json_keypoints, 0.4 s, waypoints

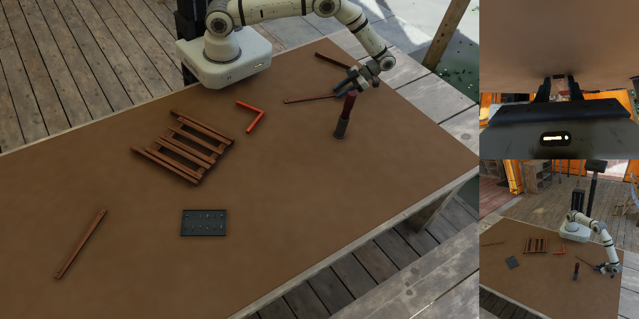R 429 358 775, -30 -71 -64, 92 -39 0, 33. Base. Camera 1200 -693 1849, -51 35 -78, 56 83 1
{"arm": {"points": [464.7, 442.5, 852.2, 404.3, 368.0, 775.4, 453.5, 347.2, 775.4]}, "base": [0.0, 0.0, 0.000]}

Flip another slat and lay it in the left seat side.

{"arm": {"points": [465.0, 442.6, 852.0, 413.3, 364.4, 775.1, 445.1, 351.0, 775.1]}}
